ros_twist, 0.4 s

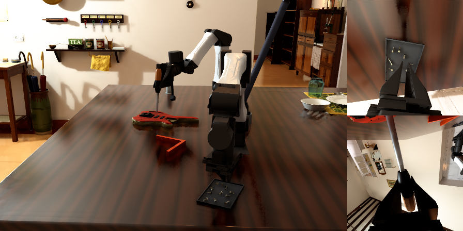R 398 7 929, 45 89 -7, -90 44 -3, 29. L 141 676 801, -1 -1 -100, -91 43 0, 12. Camera 263 1599 1262, 4 -96 -28, -100 -4 1

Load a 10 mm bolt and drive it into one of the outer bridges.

right_twist: {linear: {x: 0.000, y: 0.000, z: 0.001}, angular: {x: 0.00, y: 0.00, z: 0.00}}
right_gripper: {position: 0.019}
left_twist: {linear: {x: 0.001, y: -0.005, z: -0.012}, angular: {x: -0.04, y: -0.02, z: 0.05}}
left_gripper: {position: 0.012}
